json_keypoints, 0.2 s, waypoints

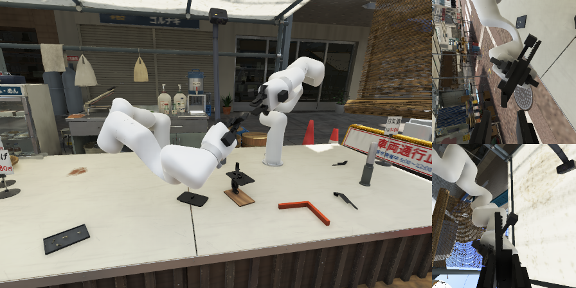R 470 -45 332, -66 61 44, -7 -63 77, 15. L 454 49 395, 45 -79 -42, -30 31 -90, 28. Camera 1206 -245 491, -94 18 -29, 18 98 2
{"right": {"points": [549.3, -118.2, 280.1, 471.5, -33.5, 318.7, 468.9, -55.9, 346.2]}, "left": {"points": [399.8, 143.6, 445.8, 447.0, 56.8, 373.7, 461.3, 41.9, 416.8]}}

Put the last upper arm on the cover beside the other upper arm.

{"right": {"points": [549.6, -116.1, 280.5, 471.5, -36.1, 325.4, 470.1, -48.9, 341.0]}, "left": {"points": [400.0, 142.6, 444.8, 447.4, 55.7, 372.8, 461.7, 40.9, 415.9]}}
